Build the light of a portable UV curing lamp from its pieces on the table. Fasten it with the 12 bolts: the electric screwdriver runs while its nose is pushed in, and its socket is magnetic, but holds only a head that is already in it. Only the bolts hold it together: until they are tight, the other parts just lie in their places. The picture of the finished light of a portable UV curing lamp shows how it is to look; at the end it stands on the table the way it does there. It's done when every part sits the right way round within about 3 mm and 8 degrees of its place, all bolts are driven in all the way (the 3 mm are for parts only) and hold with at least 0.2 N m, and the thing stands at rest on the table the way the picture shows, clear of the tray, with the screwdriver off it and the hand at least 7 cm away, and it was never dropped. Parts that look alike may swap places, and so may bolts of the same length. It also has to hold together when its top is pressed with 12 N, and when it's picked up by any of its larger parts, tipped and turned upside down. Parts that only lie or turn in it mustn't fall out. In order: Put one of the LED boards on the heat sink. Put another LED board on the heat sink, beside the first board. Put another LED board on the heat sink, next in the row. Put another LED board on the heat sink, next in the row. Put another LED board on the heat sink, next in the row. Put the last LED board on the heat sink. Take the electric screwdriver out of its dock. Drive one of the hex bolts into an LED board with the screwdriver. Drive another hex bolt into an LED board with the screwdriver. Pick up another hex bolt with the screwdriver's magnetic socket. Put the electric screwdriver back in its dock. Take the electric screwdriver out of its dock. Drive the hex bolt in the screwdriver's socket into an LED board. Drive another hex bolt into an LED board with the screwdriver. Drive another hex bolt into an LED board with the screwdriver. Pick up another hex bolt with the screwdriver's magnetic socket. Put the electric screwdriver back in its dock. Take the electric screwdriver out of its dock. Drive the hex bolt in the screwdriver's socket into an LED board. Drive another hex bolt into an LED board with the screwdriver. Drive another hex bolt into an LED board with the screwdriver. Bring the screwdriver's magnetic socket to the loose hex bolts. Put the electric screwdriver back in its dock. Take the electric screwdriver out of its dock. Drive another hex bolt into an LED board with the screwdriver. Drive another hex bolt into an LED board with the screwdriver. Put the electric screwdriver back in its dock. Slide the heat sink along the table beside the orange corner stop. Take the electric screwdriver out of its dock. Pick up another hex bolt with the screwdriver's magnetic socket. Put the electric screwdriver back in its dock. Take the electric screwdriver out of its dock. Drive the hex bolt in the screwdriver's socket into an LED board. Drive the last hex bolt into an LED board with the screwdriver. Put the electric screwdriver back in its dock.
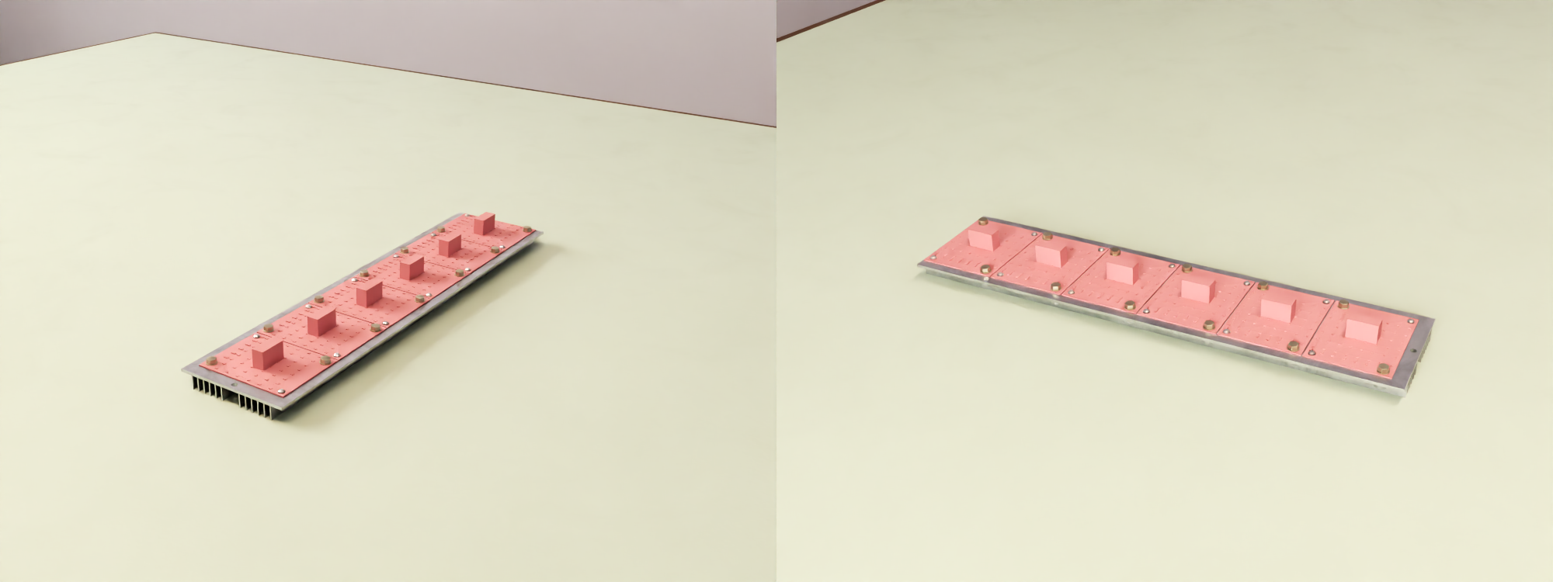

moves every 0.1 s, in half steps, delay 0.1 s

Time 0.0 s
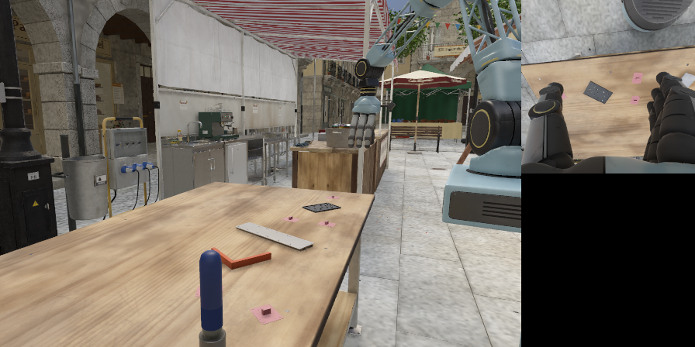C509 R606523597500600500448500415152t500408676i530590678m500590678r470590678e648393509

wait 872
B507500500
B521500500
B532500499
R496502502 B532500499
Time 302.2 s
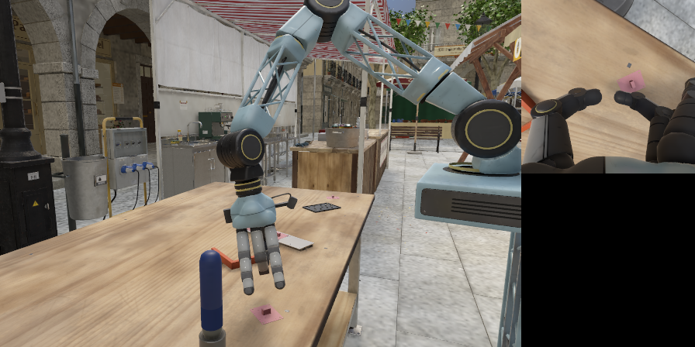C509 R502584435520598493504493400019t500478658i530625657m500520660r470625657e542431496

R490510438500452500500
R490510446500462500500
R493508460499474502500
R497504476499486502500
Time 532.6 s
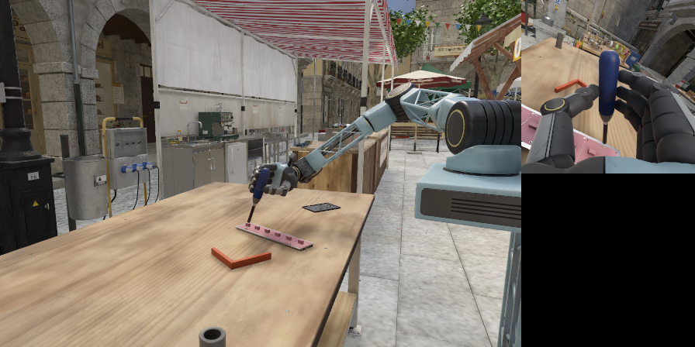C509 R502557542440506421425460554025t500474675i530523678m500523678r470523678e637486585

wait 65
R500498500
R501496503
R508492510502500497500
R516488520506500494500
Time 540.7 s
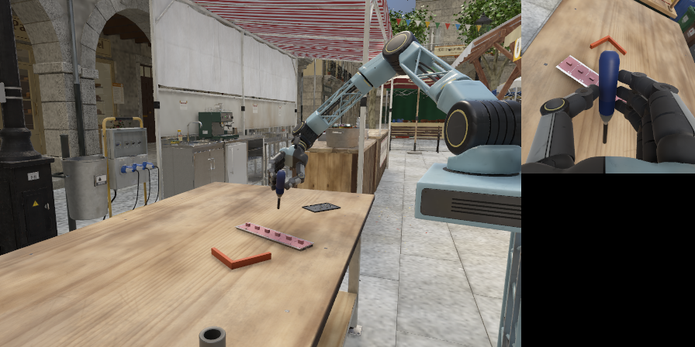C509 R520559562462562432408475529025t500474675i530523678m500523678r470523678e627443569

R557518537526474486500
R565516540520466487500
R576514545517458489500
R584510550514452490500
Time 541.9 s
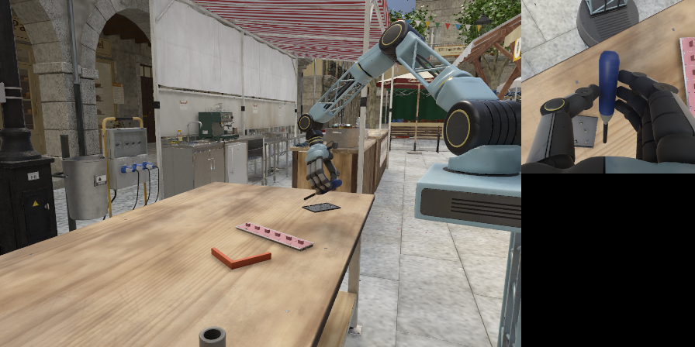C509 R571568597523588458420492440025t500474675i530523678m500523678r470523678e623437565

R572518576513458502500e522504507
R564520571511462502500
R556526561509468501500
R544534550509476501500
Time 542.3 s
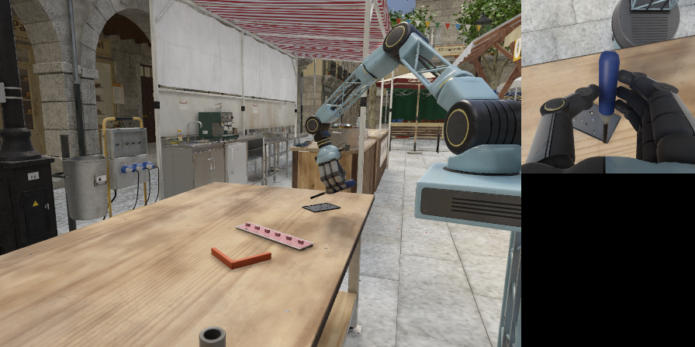C509 R586572614532591474442497418025t500474675i530523678m500523678r470523678e627438567

R532536538506484502500
R523532527503490502500
R513522516
R507510507
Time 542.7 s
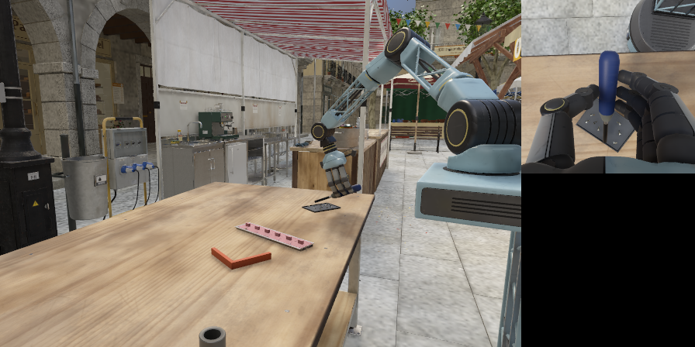C509 R594579623534592481453499412025t500474675i530523678m500523678r470523678e630442569

R505502503
hold
R500498500
hold
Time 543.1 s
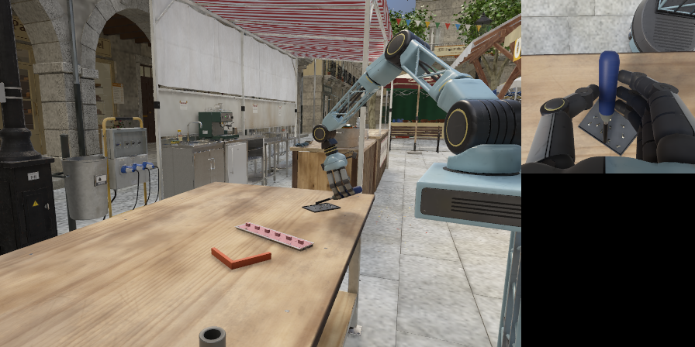C509 R595581624534592482454500411025t500474675i530523678m500523678r470523678e630443570

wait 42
Rr500485495
hold
hold
hold
hold
hold
Ri500487496
hold
hold
hold
hold
hold
hold
hold
hold
hold
hold
hold
hold
hold
hold
hold
hold
hold
hold
hold
hold
hold
hold
hold
hold
hold
hold
hold
Rt500525490
hold
hold
hold
hold
hold
hold
hold
hold
hold
hold
hold
hold
hold
hold
hold
hold
hold
hold
hold
hold
hold
hold
hold
Ri500486495
hold
hold
hold
R496502502500498500500
R494506506
R491510506502498501500e500512507
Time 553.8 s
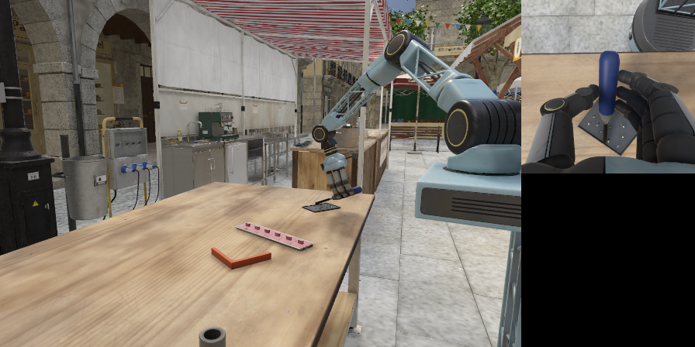C509 R595581624534592482455500411025t500474675i530523678m500523678r470523678e630443570

R490510501502498501500
R492506495
R492500490
R495498489
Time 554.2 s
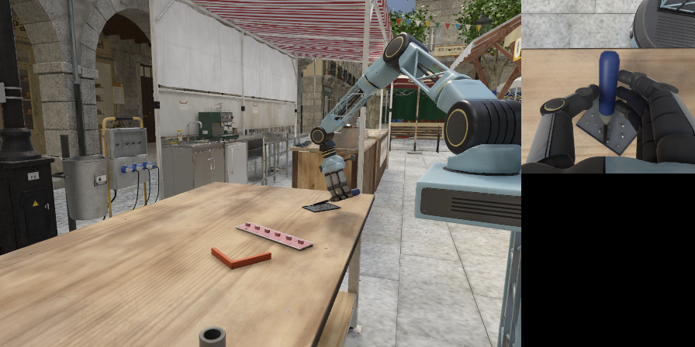C509 R593583624534592483455500411025t500474675i530523678m500523678r470523678e629445571

R498498492r500485494
R501496496
R501492491500504500500
R496490473500516500500
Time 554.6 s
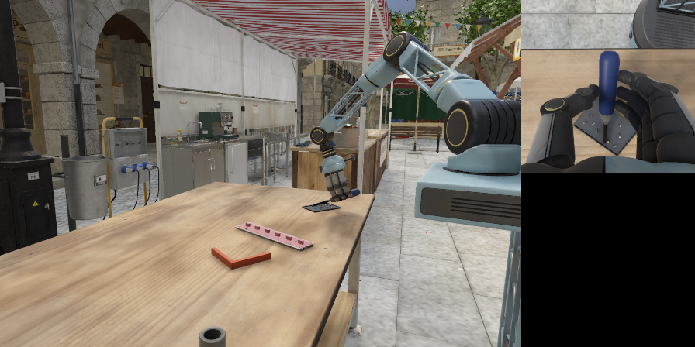C509 R593583623534592483455500411025t500474675i530523678m500523678r470523678e629444570

R485490454500530500500
R468490436500546500500
R457494426499556502500
R453496429499558502500
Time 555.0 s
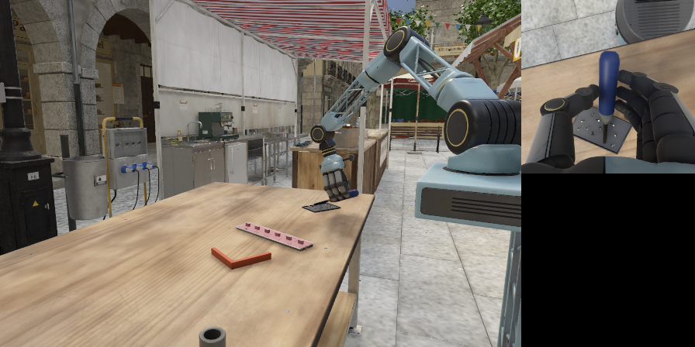C509 R588582612529593475433501426025t500474675i530523678m500523678r470523678e628441568

R462496444499550502500e503488492
R474496464498536499500
R486498481497520501500
R492498495499508502500
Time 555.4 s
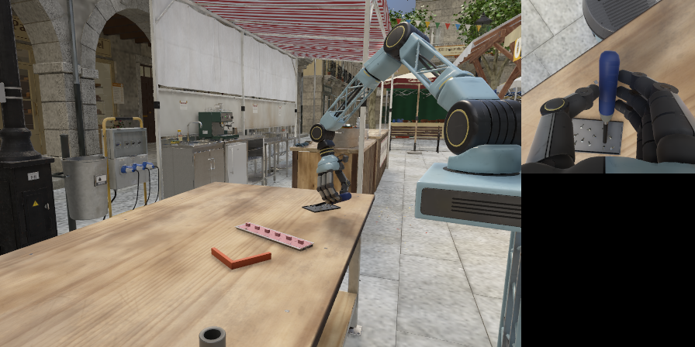C509 R580581601520592467413501450025t500474675i530523678m500523678r470523678e627437566

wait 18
Rr500485495
hold
hold
hold
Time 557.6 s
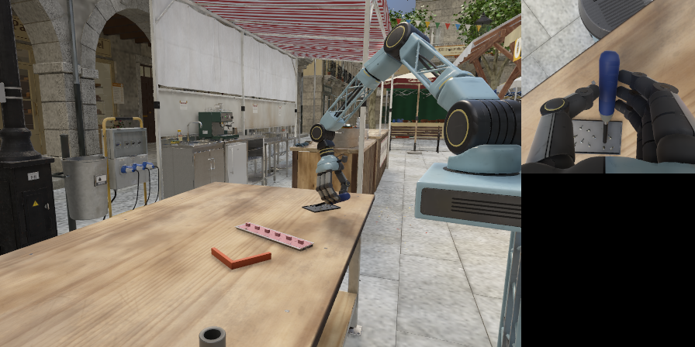C509 R580581601518592466412500452025t500474675i530523678m500523678r470523678e628438566

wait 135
Rt500524490
hold
hold
hold
R498498499500502500500
R491498499500506500500
R481498500500512500500
R468500501500522500500
R463502505500526500500
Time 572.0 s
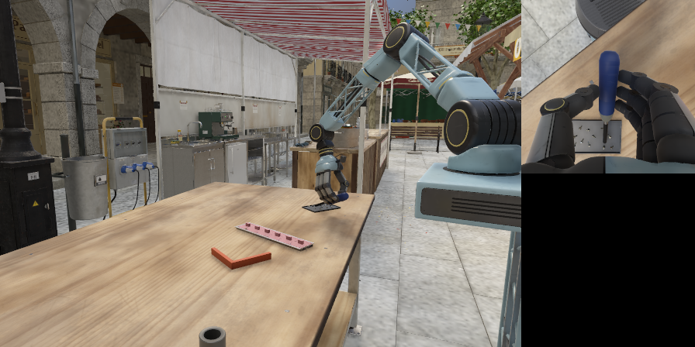C509 R578581600517592465410500456025t500474675i530523678m500523678r470523678e627438566

R474506507502518501500
R488510507
R497506508
R496502509
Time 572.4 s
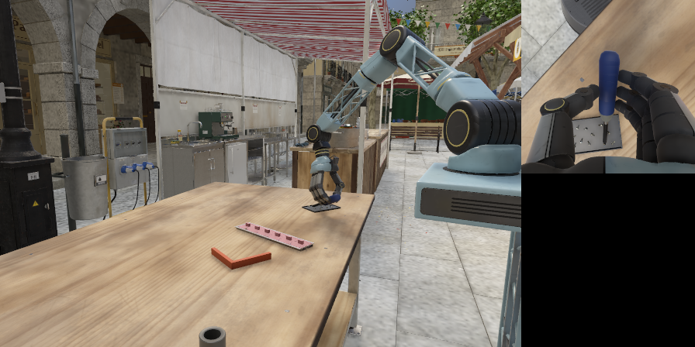C509 R572583602512592464405500468025t500474675i530523678m500523678r470523678e625440568

R496500509
R499500509
R499498509
R499498509
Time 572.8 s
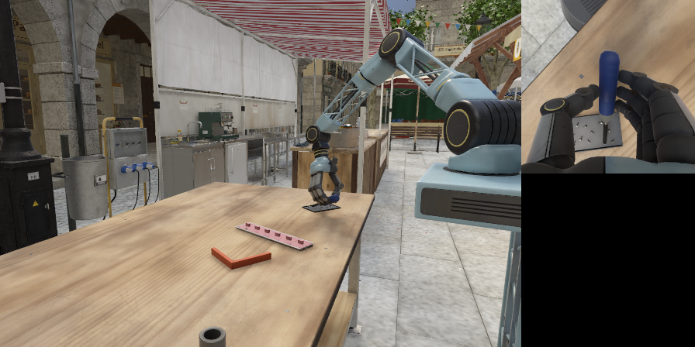C509 R572584604512593464405500468025t500474675i530523678m500523678r470523678e624442569

R497500508
R497502508
R497502505
R497502505
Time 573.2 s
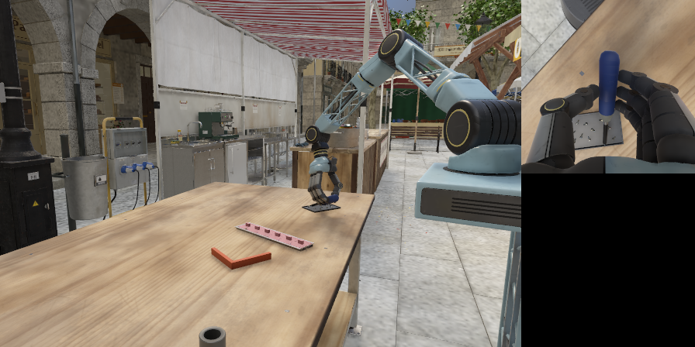C509 R571584606512593464405500468025t500474675i530523678m500523678r470523678e624443569

R498502506
R497502508
R497502508
hold
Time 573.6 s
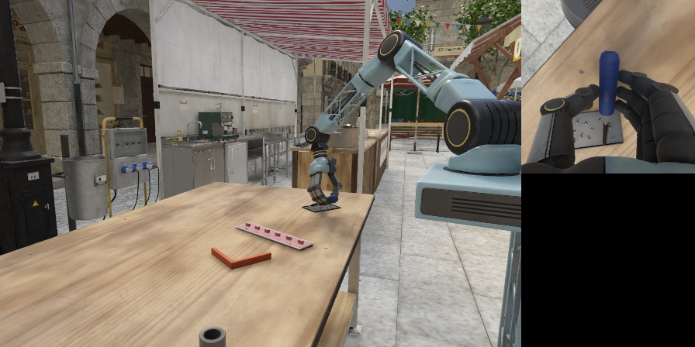C509 R571584606512593464405500468025t500474675i530523678m500523678r470523678e624444570

Ri500485495r500486495
hold
hold
hold
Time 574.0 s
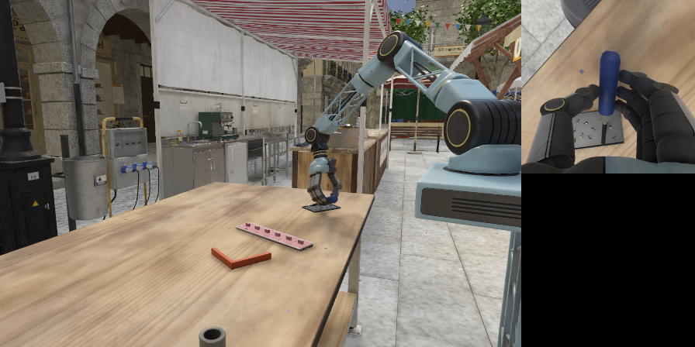C509 R571585606512593464405500468025t500474675i530524678m500523678r470522677e623444570

hold
hold
hold
hold
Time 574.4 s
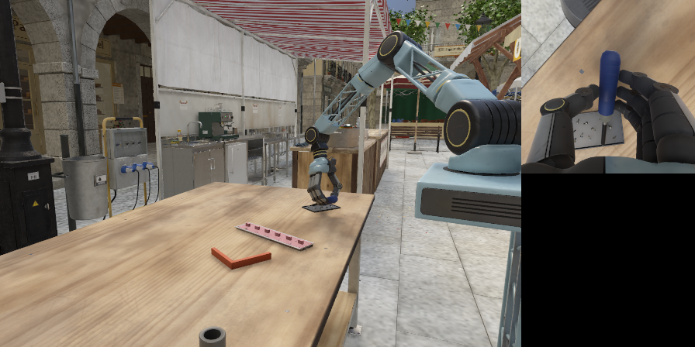C509 R571585606512593464405500469025t500474675i530524678m500523678r470522677e623444570

hold
R499498502
R499496497
R501492491
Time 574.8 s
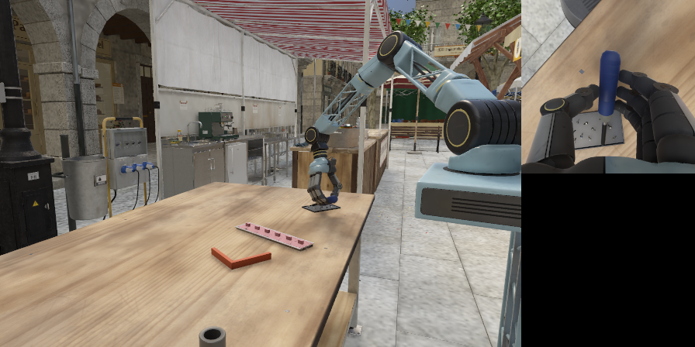C509 R571585606512593464405500469025t500474675i530524678m500523678r470522677e623444570

R503488488
R506484480
R505482477
R505486482
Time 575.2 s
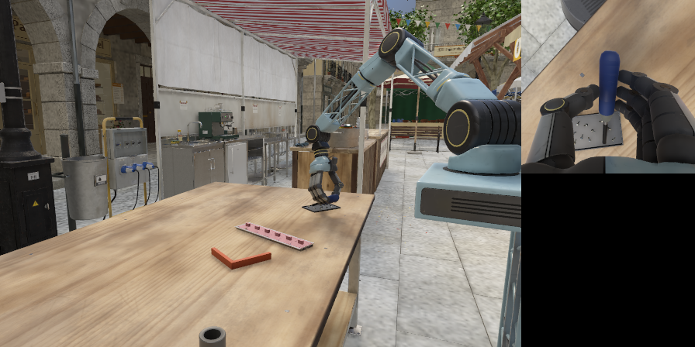C509 R572583604512593464405500468025t500474675i530523678m500523678r470523678e624441568

R504490491
R503496495498500499500
R499498497m500486495
hold
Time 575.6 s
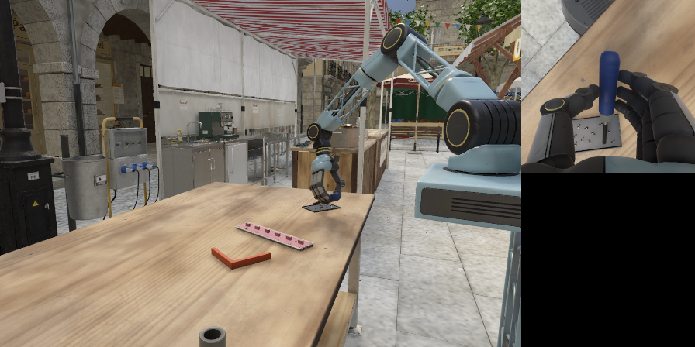C509 R573581601512592464405500468025t500474675i530523678m500523678r470523678e625439567

R500498500
hold
hold
hold
hold
hold
hold
hold
hold
hold
Rr500486495
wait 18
Ri500485494
hold
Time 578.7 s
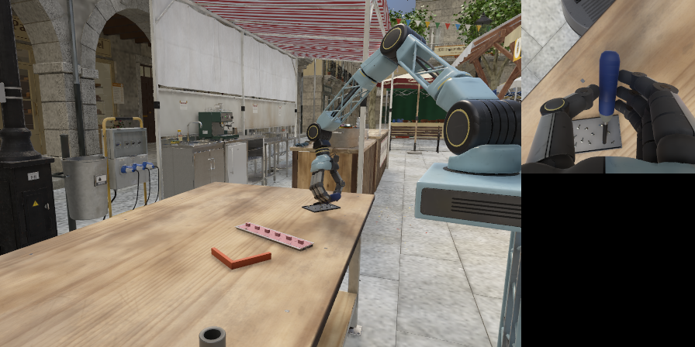C509 R573581601512592464405500468025t500474675i530523678m500523678r470523678e625439567

hold
Ri500485495
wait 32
Rr500487496
hold
hold
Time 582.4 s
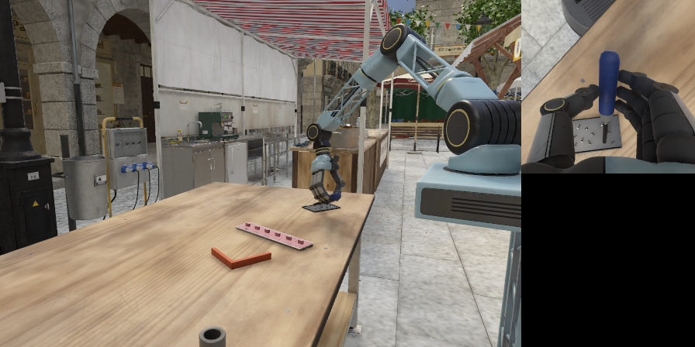C509 R573581601512592464405500468025t500474675i530523678m500523678r470523678e625439567

Rr500486495
hold
hold
hold
hold
hold
hold
hold
hold
hold
hold
hold
hold
hold
hold
hold
hold
hold
hold
Ri500486495
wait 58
Ri500486496
hold
hold
hold
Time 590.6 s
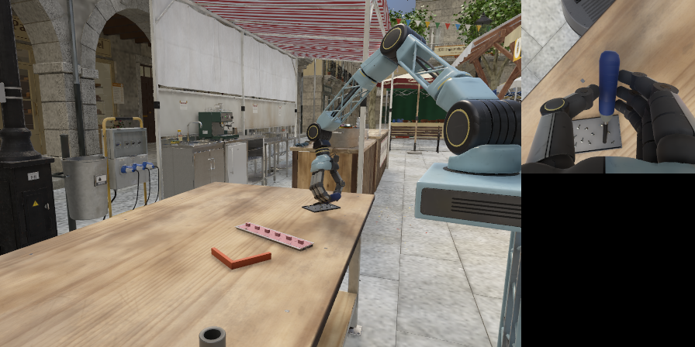C509 R573581601512592464405500468025t500474675i530523678m500523678r470523678e625439567

Ri500486495
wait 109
R500496500
R498494499
R493484493
R485474486498502499500
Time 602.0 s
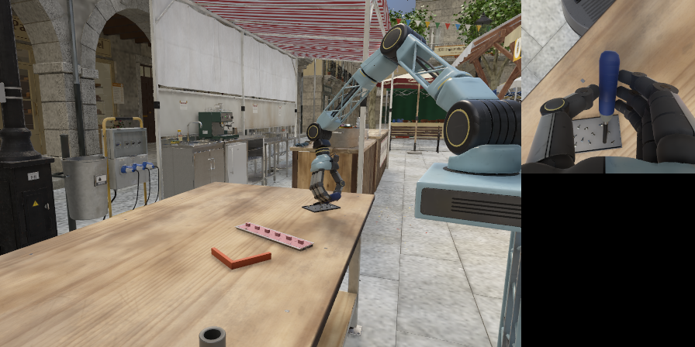C509 R572581601512592464405500468025t500474675i530523678m500523678r470523678e625439567

R473458472494506498500e497486491
R460448462489508498500
R443442455486512496500r500485494
R428446450480516494500
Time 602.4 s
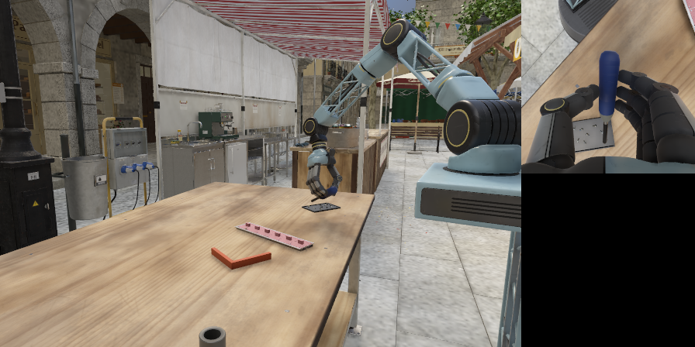C509 R567573595512591459404500471025t500474675i530523678m500523678r470523678e624435564

R417454448473522494500
R416464450469524496500r500486495
R416470450468526498500
R415472451468526498500
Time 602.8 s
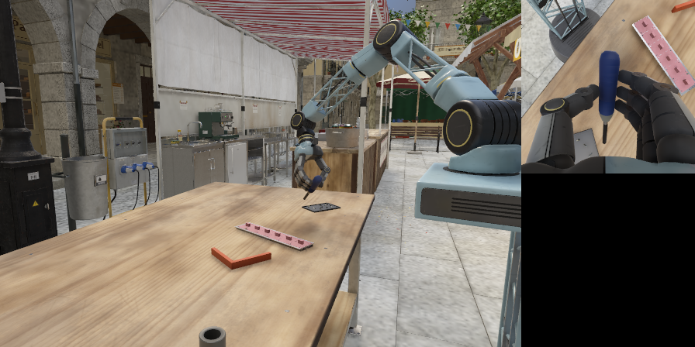C509 R550563584508582443401500486025t500474675i530523678m500523678r470523678e617438565

R421474456467526500500
R429478463467526500500
R434480466467526502500e501548527
R435480464468526505500
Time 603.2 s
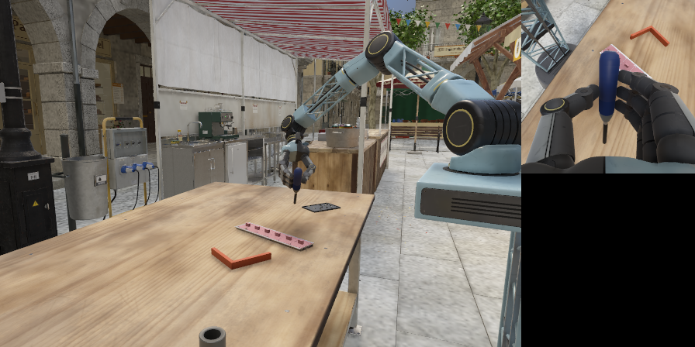C509 R533557574497566425400501505025t500474675i530523678m500523678r470523678e612446569

R439480465470526506500
R445482464470524506500
R447484465470524509500
R450486467472526510500
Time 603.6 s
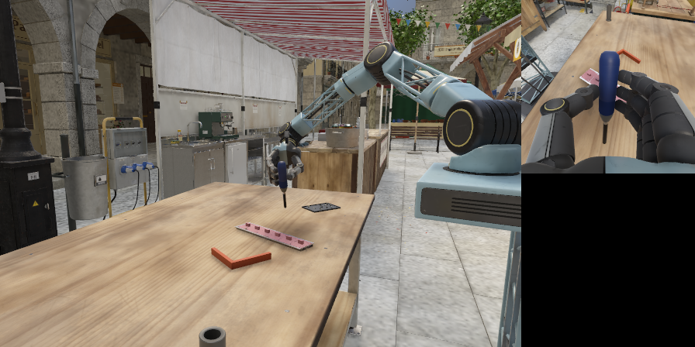C509 R520552566481548414402500522025t500474675i530523678m500523678r470523678e613454573

R454490468472526510500
R455492466472524510500
R458496465472524513500
R463496466474524514500
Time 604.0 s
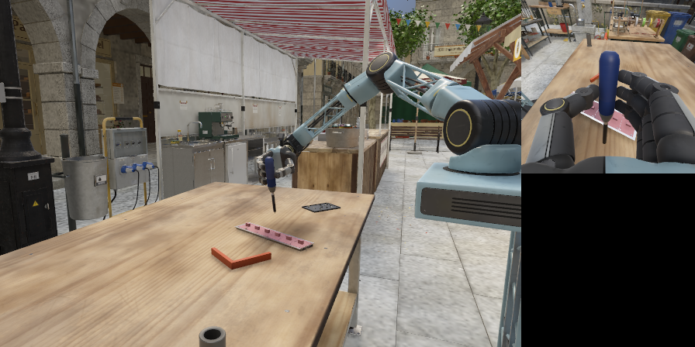C509 R509550559463528411408500538025t500474675i530523678m500523678r470523678e617462577

R469500467477524513500
R473508468481522511500
R478520469485516509500
R481530471488512507500
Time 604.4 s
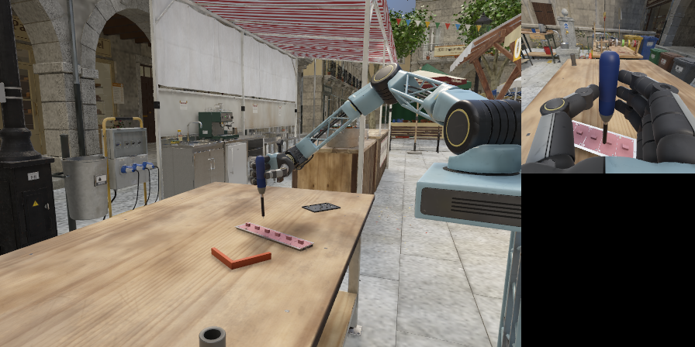C509 R501550552447509415415500553025t500474675i530523678m500523678r470523678e623471581

R484530477492508504500
R489524483495504504500
R494516491
R496508495500502500500
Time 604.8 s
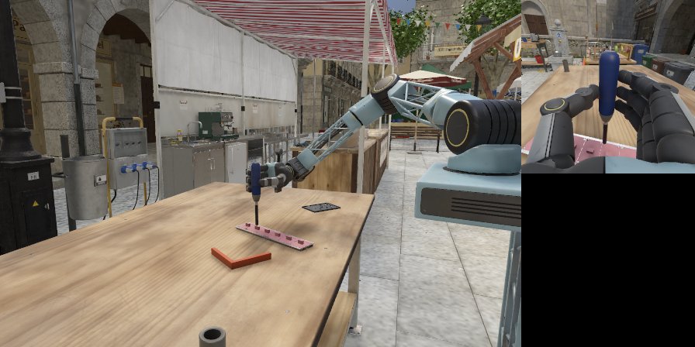C509 R498555547443501418418500557025t500474675i530523678m500523678r470523678e623480584

hold
hold
hold
hold
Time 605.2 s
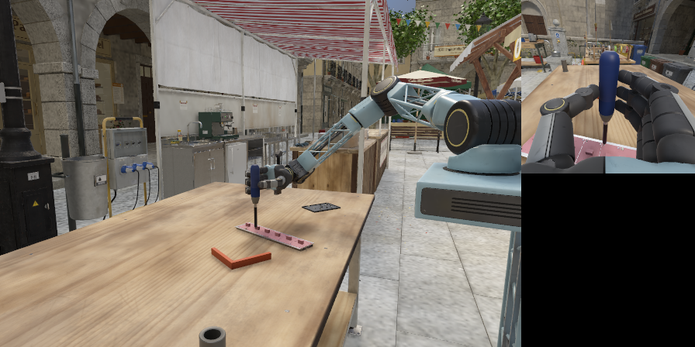C509 R497557546442501419419500558025t500474675i530523678m500523678r470523678e623481584

hold
hold
hold
hold
hold
hold
hold
hold
hold
hold
hold
hold
hold
hold
hold
hold
hold
hold
hold
hold
Ri500485495
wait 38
Rr500487496
hold
hold
hold
hold
hold
hold
hold
hold
hold
hold
hold
hold
hold
hold
hold
hold
hold
hold
hold
hold
hold
hold
hold
hold
R501502498
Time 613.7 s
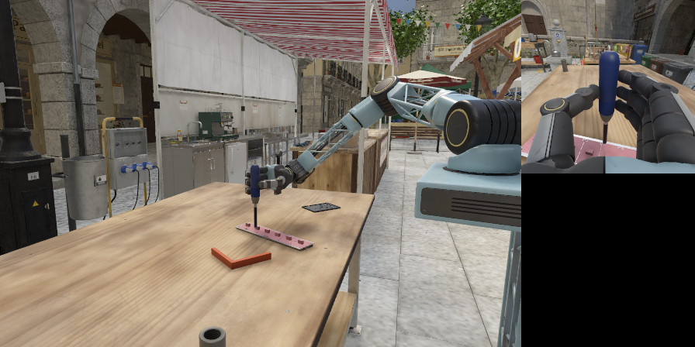C509 R497557546442501419419500558025t500474675i530523678m500523678r470523678e623481584

R501504496
R499506497
R498506499
R498506499
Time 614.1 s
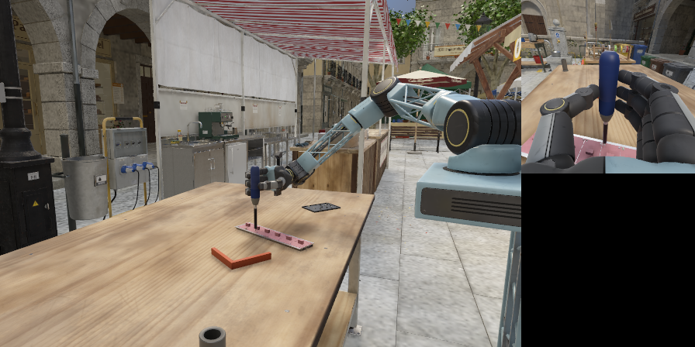C509 R497558546442501419419500558025t500474675i530523678m500523678r470523678e623481584

R501506498
R501504498
R501504498
R499504497
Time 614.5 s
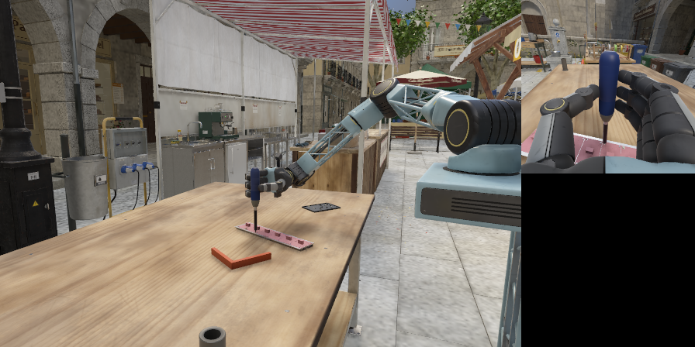C509 R497559545442501419419500558025t500474675i530523678m500523678r470523678e623483584

R499504497
R500502500
hold
R500502500
R500498500
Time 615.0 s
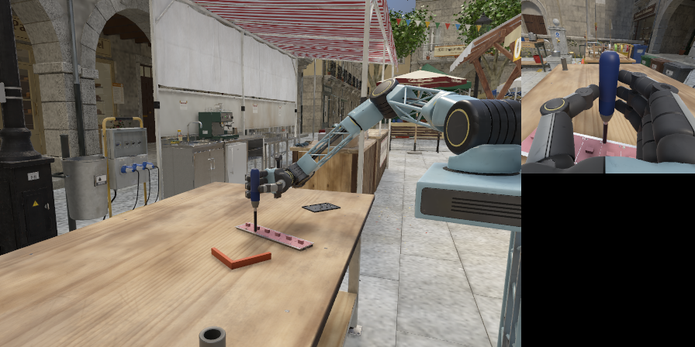C509 R497560545442501419419500558025t500474675i530523678m500523678r470523678e623483584

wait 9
R498500499
R498504499
R498506499
R500506500
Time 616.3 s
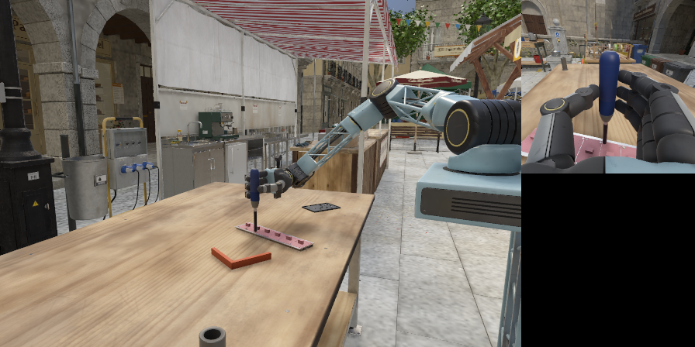C509 R497560545442501419419500558025t500474675i530523678m500523678r470523678e623483584

R500506500
R500506500
hold
hold
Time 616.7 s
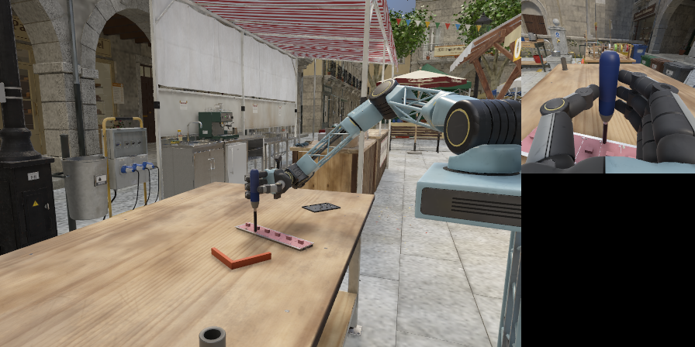C509 R497561545442501419419500558025t500474675i530523678m500523678r470523678e622484584

hold
R501506498
hold
hold
